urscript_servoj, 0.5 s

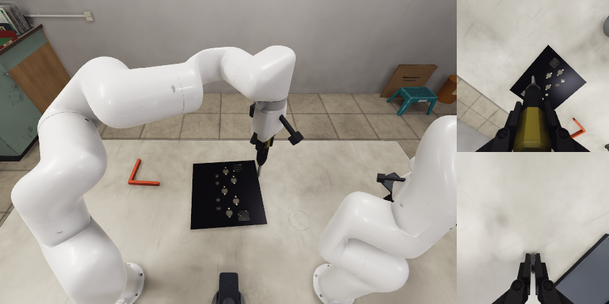R joints -29 16 -20 135 23 35 -128, 352 -639 27, 7 12 -99, 87 -49 0, 6. L joints 40 14 16 86 -3 80 101, 389 -109 316, 0 -1 -100, -71 70 -1, 33. Camera -82 0 806, 66 0 -75, 0 -100 0
servoj([-0.5027, 0.2807, -0.3432, 2.3554, 0.4029, 0.6025, -2.2327]) # right
rq_move(238) # right
servoj([0.6905, 0.2440, 0.2765, 1.4959, -0.0595, 1.4001, 1.7586]) # left
rq_move(161) # left

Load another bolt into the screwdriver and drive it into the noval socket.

servoj([-0.5037, 0.2810, -0.3423, 2.3545, 0.4011, 0.6038, -2.2399]) # right
rq_move(255) # right
servoj([0.6906, 0.2439, 0.2766, 1.4924, -0.0596, 1.4033, 1.7587]) # left
rq_move(255) # left
